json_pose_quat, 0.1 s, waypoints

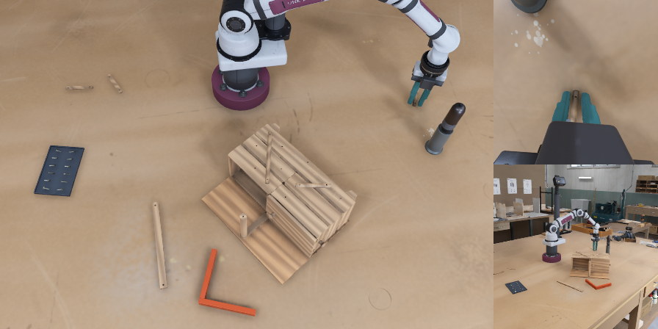R 127 494 15, 1 0 -100, -42 -91 -1, 17. Camera 879 -82 1090, -49 5 -87, 13 99 -1
{"arm": {"position": [0.127, 0.494, 0.015], "rotation": [0.003, -0.976, 0.216, -0.003], "gripper": 0.017}}

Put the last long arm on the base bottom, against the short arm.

{"arm": {"position": [0.127, 0.494, 0.011], "rotation": [-0.001, -0.977, 0.211, 0.000]}}
